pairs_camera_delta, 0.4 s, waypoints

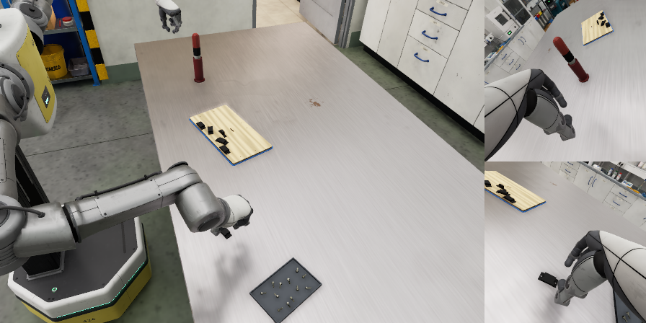R -37 162 918, -13 61 78, 77 -43 47, 15, tips 16 29 122, 18 73 123, 7 47 80, -11 43 71. L -316 -580 1590, 1 74 67, -85 -36 40, 7, tips 17 -34 122, 18 -68 124, 7 -47 80, -11 -43 71. Base. Camera 794, 0 -74 -67

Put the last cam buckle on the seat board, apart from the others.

R: position x=-12 y=+21 z=+42 rotation rx=+0.1 ry=+0.0 rz=+0.0 grip=+1 thumb thumb_x=+0 thumb_y=-1 thumb_z=+0 middle middle_x=+0 middle_y=+0 middle_z=-1 ring ring_x=+0 ring_y=+0 ring_z=+0 | L: grip=+1 thumb thumb_x=+0 thumb_y=+0 thumb_z=+0 index index_x=+0 index_y=+0 index_z=+0 middle middle_x=+0 middle_y=+0 middle_z=+0 ring ring_x=+0 ring_y=+0 ring_z=+0 | base forward=+0 left=+0 turn_left=+0.0
